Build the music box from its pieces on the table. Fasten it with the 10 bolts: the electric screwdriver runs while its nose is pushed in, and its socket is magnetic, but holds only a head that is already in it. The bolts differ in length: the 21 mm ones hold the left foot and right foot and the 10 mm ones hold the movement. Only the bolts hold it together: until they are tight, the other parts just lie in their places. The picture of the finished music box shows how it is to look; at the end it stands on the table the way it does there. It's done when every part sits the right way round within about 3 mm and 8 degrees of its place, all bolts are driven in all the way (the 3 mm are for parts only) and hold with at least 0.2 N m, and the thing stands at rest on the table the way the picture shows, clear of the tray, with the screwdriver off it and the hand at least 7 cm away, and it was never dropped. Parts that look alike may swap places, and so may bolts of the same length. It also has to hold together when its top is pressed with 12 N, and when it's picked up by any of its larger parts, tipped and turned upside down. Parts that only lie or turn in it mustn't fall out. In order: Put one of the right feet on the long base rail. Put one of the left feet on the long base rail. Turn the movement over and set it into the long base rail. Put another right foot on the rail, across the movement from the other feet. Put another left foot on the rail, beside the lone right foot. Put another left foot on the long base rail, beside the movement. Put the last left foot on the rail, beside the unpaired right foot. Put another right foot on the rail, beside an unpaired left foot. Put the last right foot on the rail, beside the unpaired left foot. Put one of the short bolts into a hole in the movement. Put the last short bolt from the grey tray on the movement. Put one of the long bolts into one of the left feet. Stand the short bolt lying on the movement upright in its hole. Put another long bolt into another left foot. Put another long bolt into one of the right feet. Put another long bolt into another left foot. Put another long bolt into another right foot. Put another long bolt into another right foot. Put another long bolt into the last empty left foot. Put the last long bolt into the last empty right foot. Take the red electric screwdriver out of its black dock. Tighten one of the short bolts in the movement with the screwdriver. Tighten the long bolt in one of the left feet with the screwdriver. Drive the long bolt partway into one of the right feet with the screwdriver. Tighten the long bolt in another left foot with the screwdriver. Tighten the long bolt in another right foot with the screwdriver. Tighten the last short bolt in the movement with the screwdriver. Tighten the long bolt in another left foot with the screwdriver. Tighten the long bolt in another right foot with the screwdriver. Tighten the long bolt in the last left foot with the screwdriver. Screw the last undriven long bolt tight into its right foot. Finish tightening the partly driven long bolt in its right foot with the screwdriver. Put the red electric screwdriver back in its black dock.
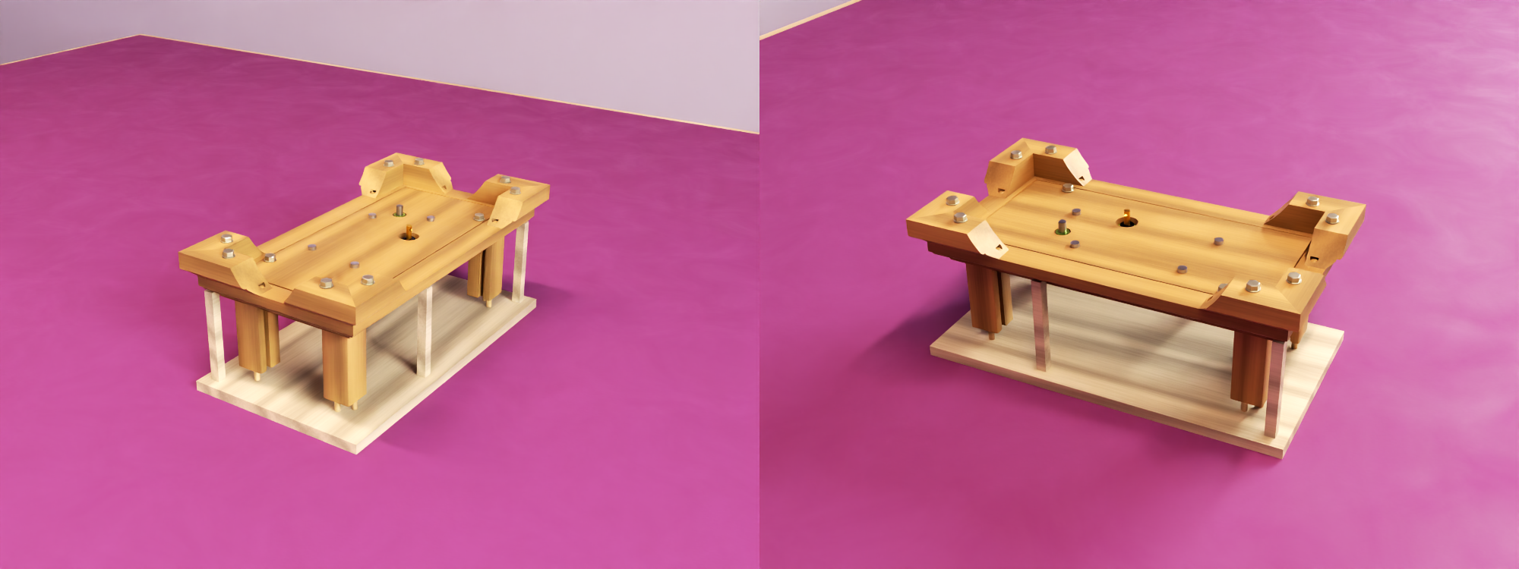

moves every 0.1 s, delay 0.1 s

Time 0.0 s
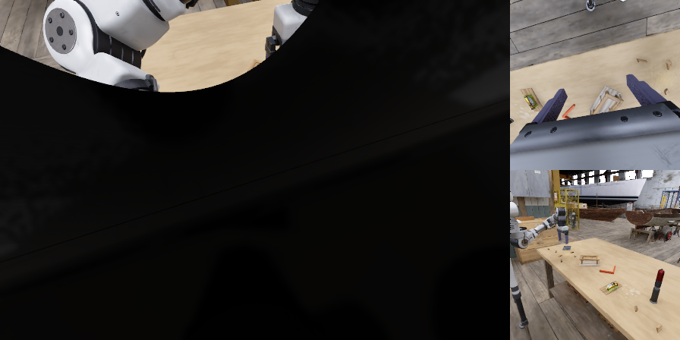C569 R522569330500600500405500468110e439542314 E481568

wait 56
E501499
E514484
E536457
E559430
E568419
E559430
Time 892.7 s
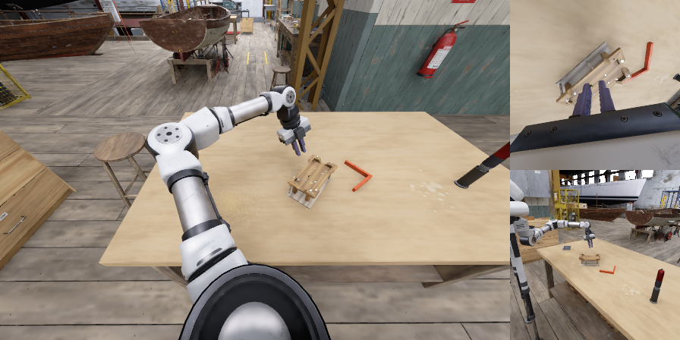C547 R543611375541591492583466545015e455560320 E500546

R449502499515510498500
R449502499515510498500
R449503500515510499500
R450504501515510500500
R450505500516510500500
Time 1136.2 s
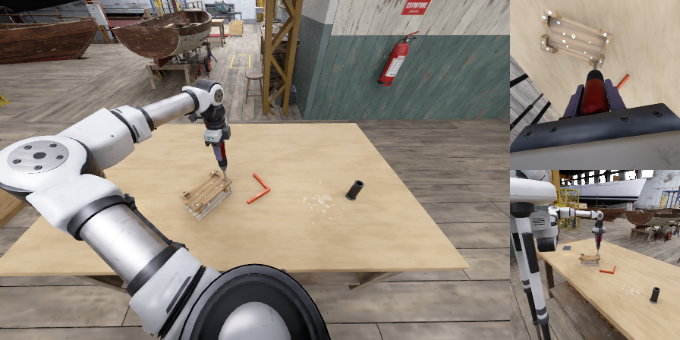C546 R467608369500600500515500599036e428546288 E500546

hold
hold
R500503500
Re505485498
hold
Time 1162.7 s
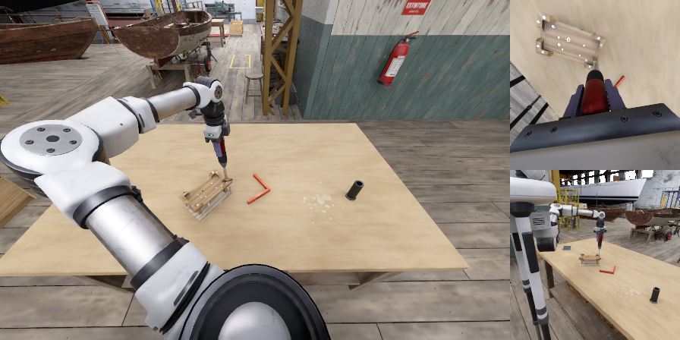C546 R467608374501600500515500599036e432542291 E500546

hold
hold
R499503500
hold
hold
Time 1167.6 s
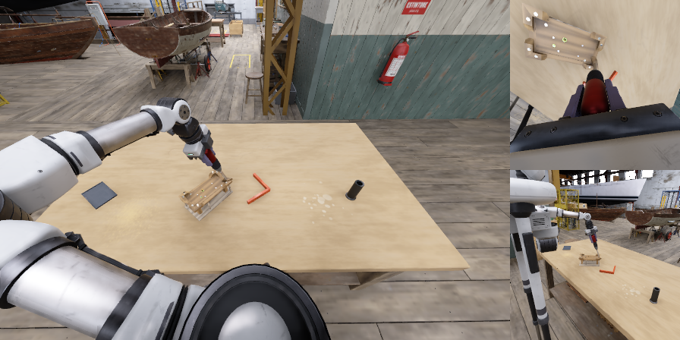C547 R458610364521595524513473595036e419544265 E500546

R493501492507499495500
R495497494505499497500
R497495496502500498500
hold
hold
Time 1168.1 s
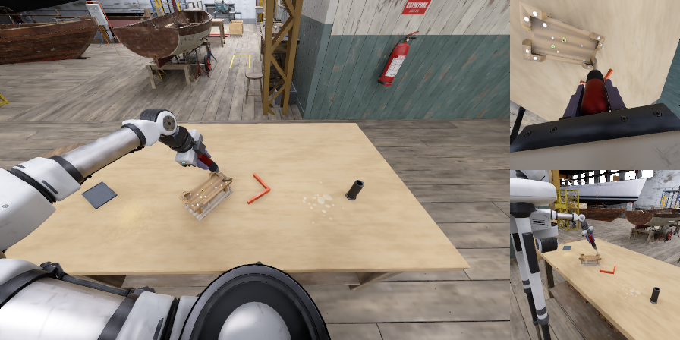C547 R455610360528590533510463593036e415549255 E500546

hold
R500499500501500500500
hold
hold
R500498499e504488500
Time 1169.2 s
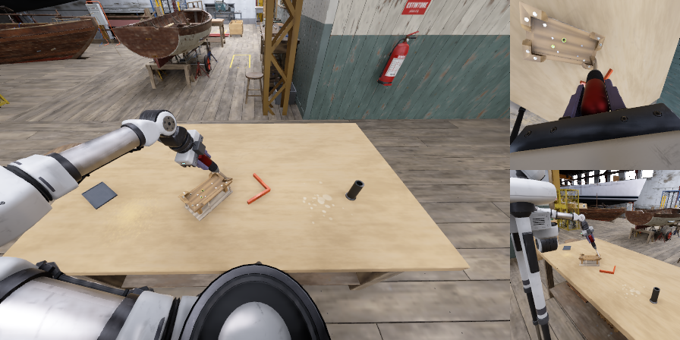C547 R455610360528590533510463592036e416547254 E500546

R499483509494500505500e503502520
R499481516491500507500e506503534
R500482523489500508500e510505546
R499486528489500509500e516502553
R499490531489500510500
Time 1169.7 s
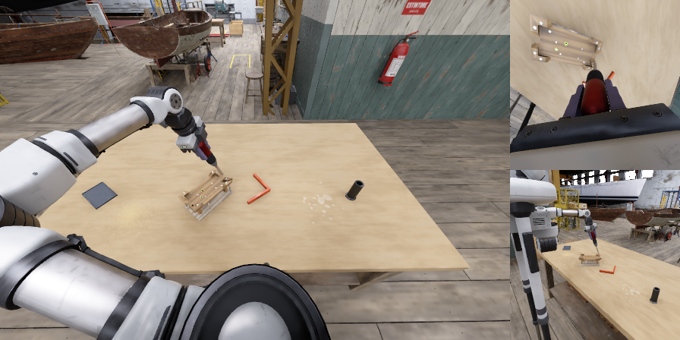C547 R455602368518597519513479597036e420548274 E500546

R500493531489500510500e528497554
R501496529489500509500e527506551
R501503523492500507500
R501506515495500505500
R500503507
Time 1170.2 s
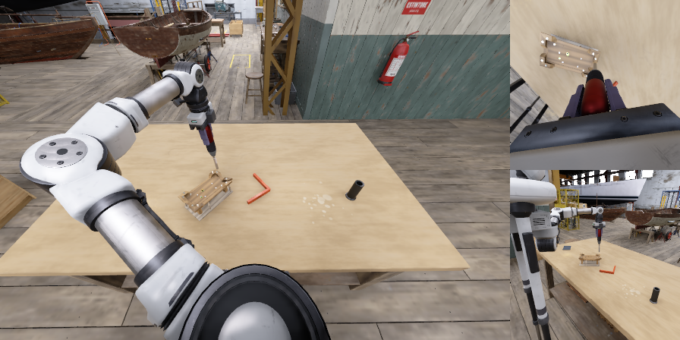C547 R455600382503600501515498599036e431549294 E500546

R500499502
hold
hold
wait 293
R500499500
R499503500
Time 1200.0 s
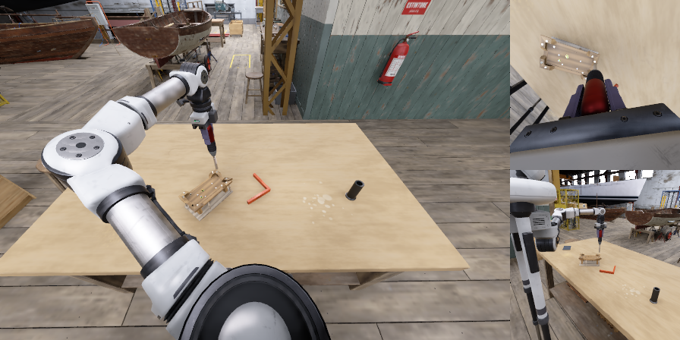C547 R455602384501600499515501599036e433549297 E500546

R497508501
R497509500
R499506500
R500504499
R500503500
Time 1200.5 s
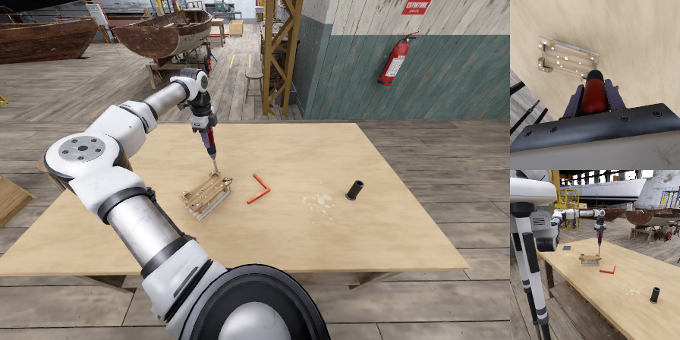C547 R454605384501600499515500599036e432551297 E500546

R500502500
R500501500
R500501499
R500501500
R500500500
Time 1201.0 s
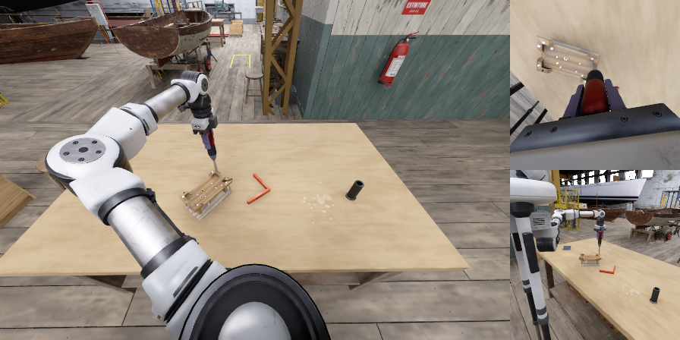C547 R454607384501600500515500599036e432551297 E500546

hold
R500501499
hold
hold
hold
Re502497501
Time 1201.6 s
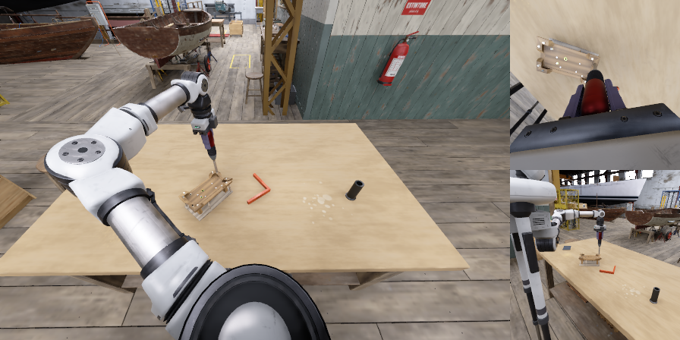C546 R454607384501600500515500599036e432552297 E500546

hold
hold
hold
hold
hold
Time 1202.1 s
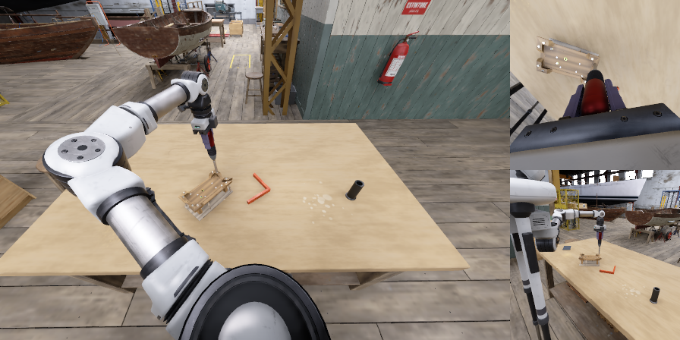C546 R454607384501600500515500599036e432550297 E500546

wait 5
R500502500
hold
R500502500
R501503500
hold
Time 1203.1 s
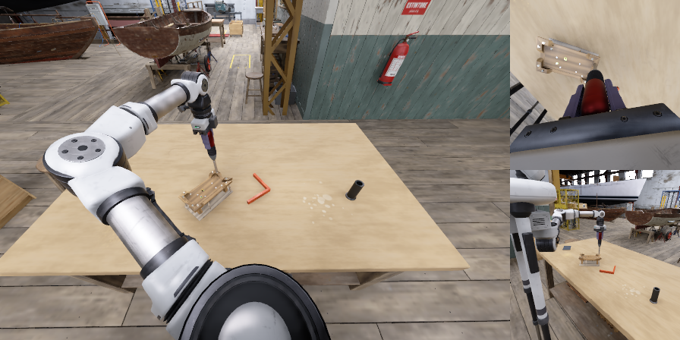C546 R454607384501600500515500599036e432551297 E500546

hold
R500502500
R500503500
hold
hold
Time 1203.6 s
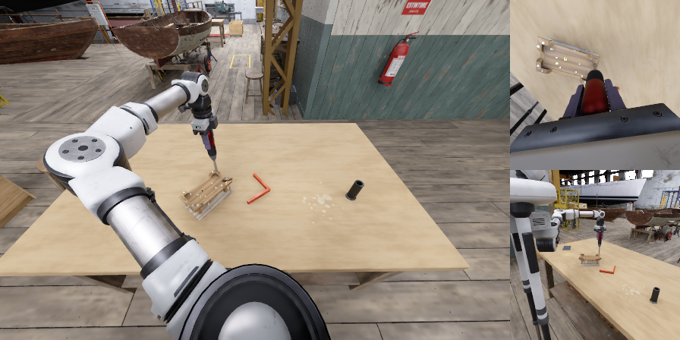C546 R454608384501600500515500599036e432551297 E500546

R500503500
hold
R500503500
hold
R500503500
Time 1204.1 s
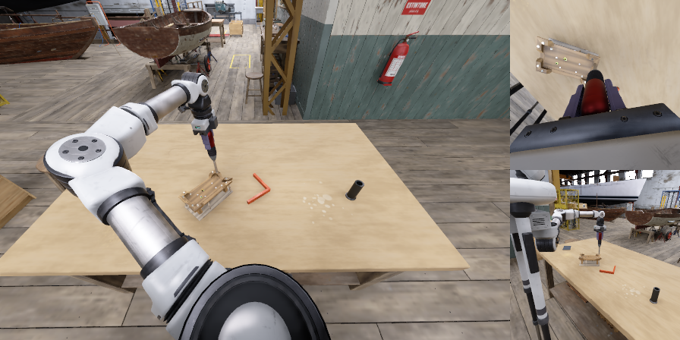C546 R454608384501600500515500599036e432551297 E500546

hold
R500504500
hold
hold
hold
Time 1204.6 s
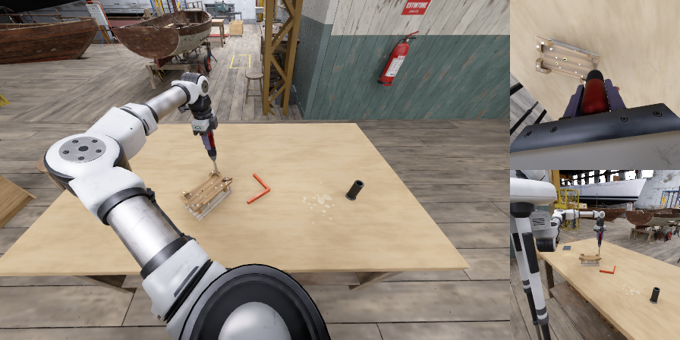C546 R454608384501600500515500599036e432551297 E500546

hold
hold
Re502493500
hold
R501502500
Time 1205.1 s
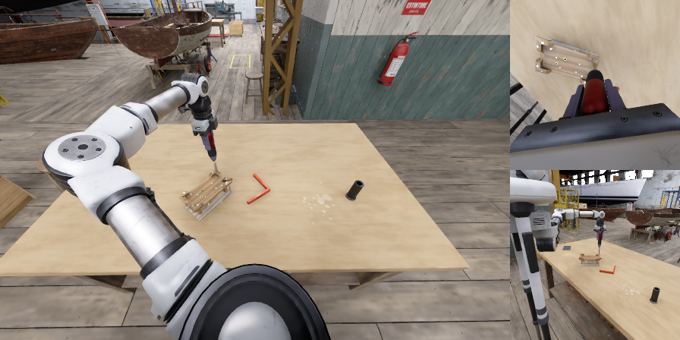C546 R454609384501600500515500599036e432550297 E500546

hold
hold
hold
hold
hold
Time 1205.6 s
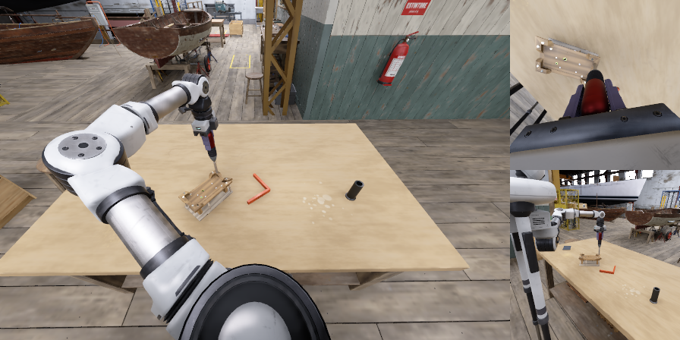C546 R454609384501600500515500599036e433549297 E500546

hold
hold
hold
hold
hold
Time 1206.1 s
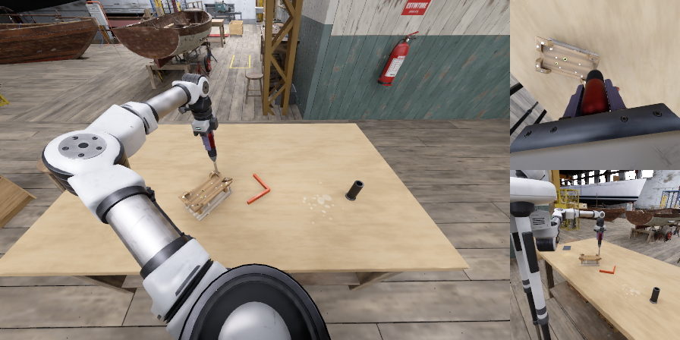C546 R454609384501600500515500599036e433549297 E500546

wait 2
R500502500
R500503500
R500504500
hold
R500504500
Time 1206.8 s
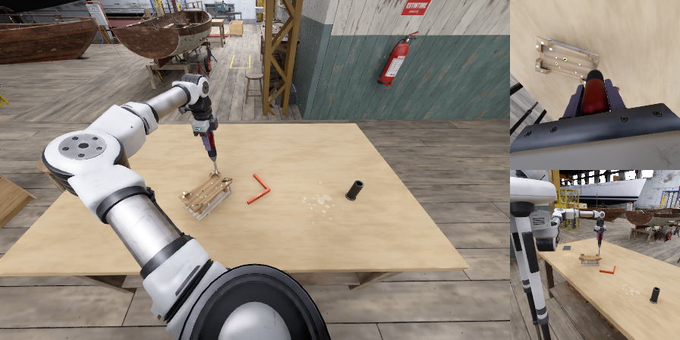C546 R454609384501600500515500599036e433550297 E500546

hold
hold
R500504500
hold
hold
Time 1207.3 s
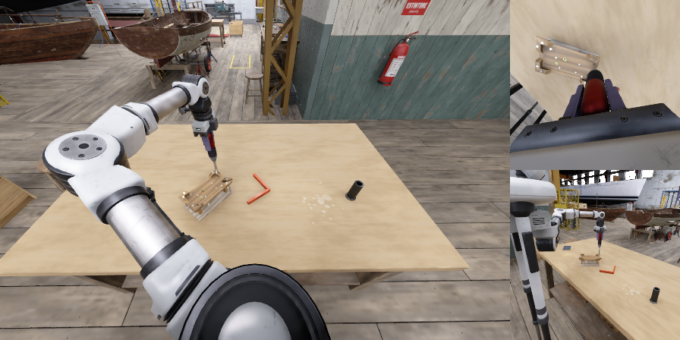C546 R454609384501600500515500599036e432550297 E500546

R500504500
hold
hold
R500504500
hold
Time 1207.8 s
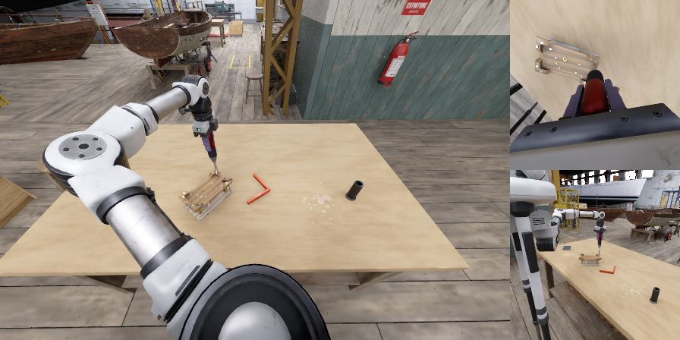C546 R454610384501600500515500599036e432550297 E500546

R500504500
hold
R500505500
hold
hold
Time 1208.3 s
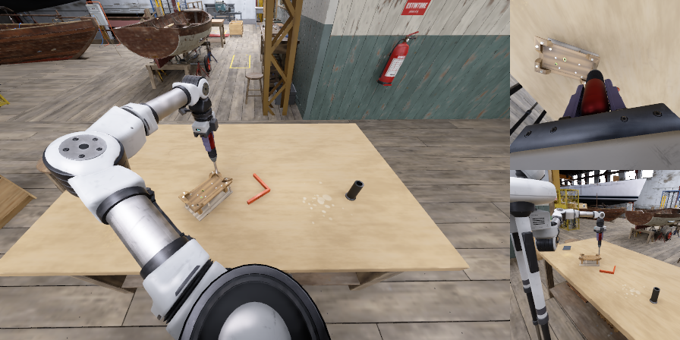C546 R454610384501600500515500599036e432550297 E500546

hold
hold
hold
R500504500
hold
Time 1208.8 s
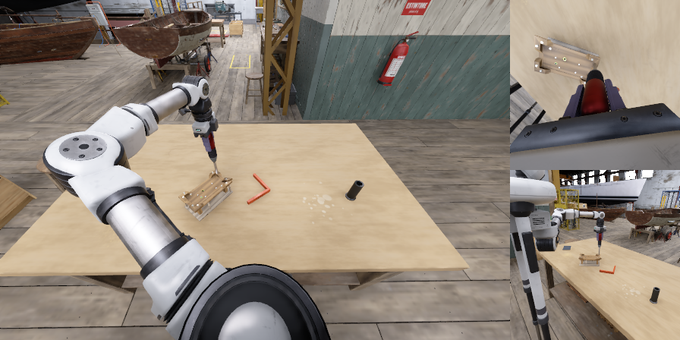C546 R454610384501600500514500599036e432550297 E500546

hold
hold
hold
hold
hold
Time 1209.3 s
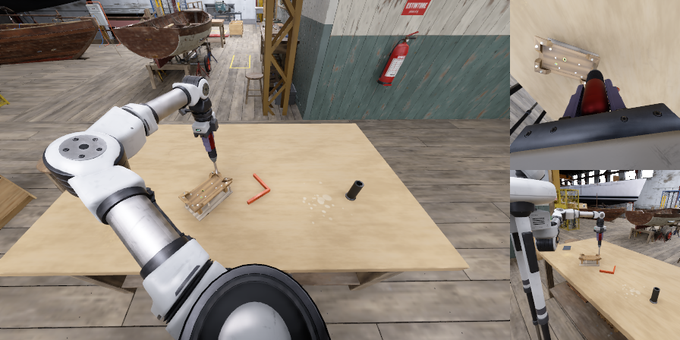C546 R454610384501600500515500599036e432550297 E500546

Re504494500
hold
hold
hold
hold
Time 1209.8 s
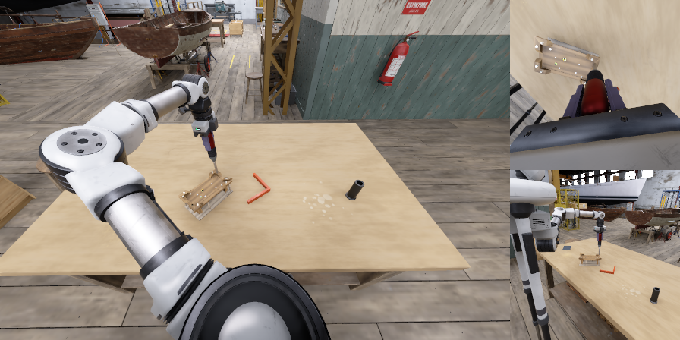C546 R454609384501600500515500599036e433547296 E500546

hold
hold
R500503500
R500500500
R502498501499500501500
R505500504497500503500
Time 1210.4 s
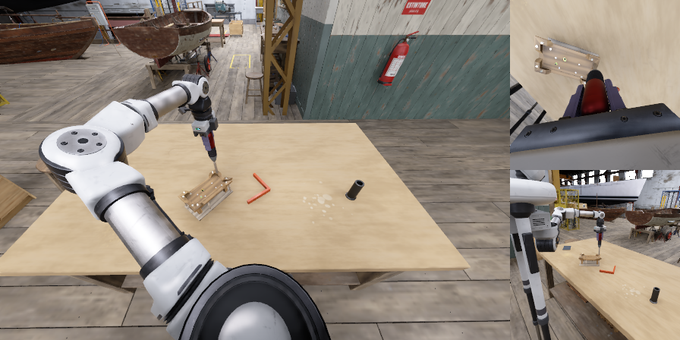C546 R454609384501600500515500599036e433547296 E500546

R509502506495500506500
R511502507494500507500
R511502507494500507500
R511503507494500507500
R511503507494500507500
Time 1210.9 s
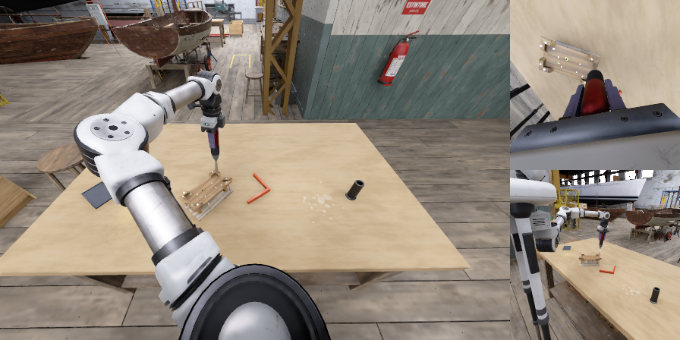C547 R458609387490599492514509599036e442546304 E500546

R511504507494500507500
R511504507494500507500
R511505507494500507500
R510505507494500507500
R510506507494500507500
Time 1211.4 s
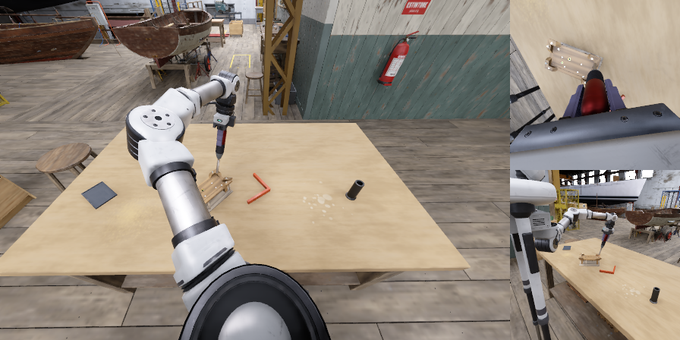C547 R464610391476595482512521597036e454548315 E500546

R509505506495499506500
R507500505496499505500
R504497503
R502496501499500501500
hold
